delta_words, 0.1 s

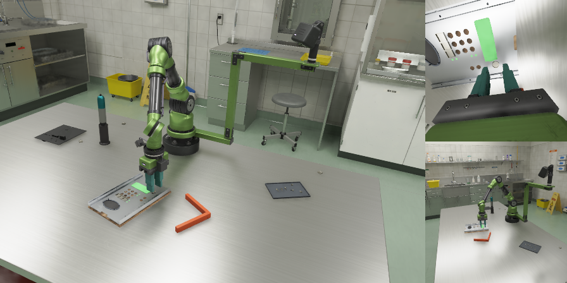R -159 657 951, 0 100 0, 57 0 82, 30. Camera 703, 3 44 90, 100 -7 0

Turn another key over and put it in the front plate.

R left 2 up 8
